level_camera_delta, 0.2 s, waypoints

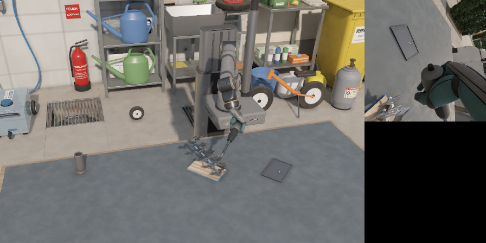R 238 901 1392, -30 93 -23, 86 16 -48, 1, tips 14 30 104, 18 46 104, 4 41 103. Base. Camera 1843, 1 52 86, 100 -1 0

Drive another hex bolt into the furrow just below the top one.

R495484500504518483499t500504499i500496499m500500500 B500500500
